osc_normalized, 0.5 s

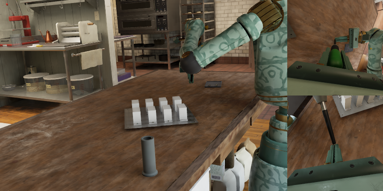R 527 -104 83, -35 61 -71, 86 50 0, 2. L 474 -7 215, 31 -51 -81, 8 -83 55, 34. Base. Camera -202 1546 476, 52 -82 -25, -85 -52 -7

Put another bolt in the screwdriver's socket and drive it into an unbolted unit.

[0.000, 0.000, 0.000, 0.000, 0.000, 0.000, 1.00, 0.010, -0.021, -0.025, 0.000, 0.000, 0.000, 0.98, 0.000, 0.000, 0.000]
